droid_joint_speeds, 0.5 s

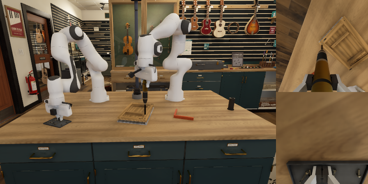R joints -47 29 19 140 -36 16 -152, 490 -531 16, 0 0 -100, 41 91 0, 2. L joints 10 12 24 115 -6 54 -25, 557 42 260, 0 0 -100, -88 -47 0, 31. Camera 1476 -18 463, -97 2 -26, 2 100 -1

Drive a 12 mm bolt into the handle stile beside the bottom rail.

[-0.25, -0.18, 0.36, 0.10, 0.57, 0.22, 0.15, 1.00, 0.10, -0.03, 0.07, -0.04, 0.01, 0.08, 0.14, 1.00]
